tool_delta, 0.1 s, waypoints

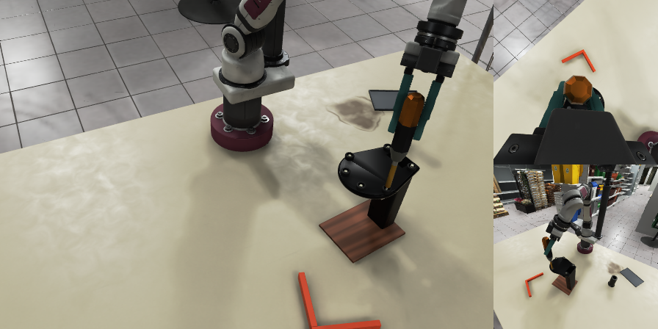R 278 520 633, -22 86 -46, -90 0 44, 30. Camera 871, 2 69 72, 100 -2 0

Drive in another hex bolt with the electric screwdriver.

R499500501501500500470
